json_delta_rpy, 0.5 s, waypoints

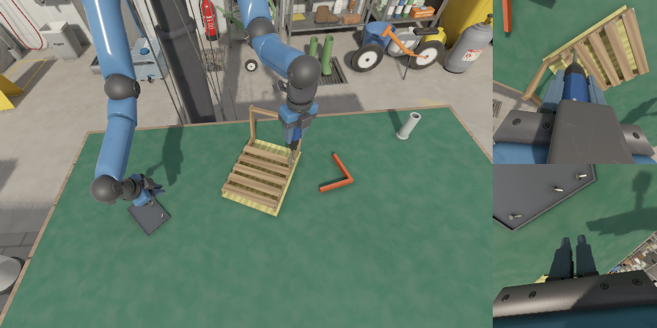R 449 -374 71, -26 43 -86, -96 -2 28, 11. L 631 67 241, -1 0 -100, -14 -99 0, 34. Base. Camera 994 -290 802, -52 26 -81, 53 85 -6

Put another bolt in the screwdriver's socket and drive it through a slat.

{"right": {"position": {"x": -7.4, "y": -30.7, "z": 0.0}, "rotation": {"roll": 2.6, "pitch": -12.3, "yaw": 32.2}}, "left": {"position": {"x": -0.9, "y": 0.4, "z": 1.3}, "grip": 0.26}, "base": {"forward": -0.2, "left": -0.2, "turn_left": 0.0}}
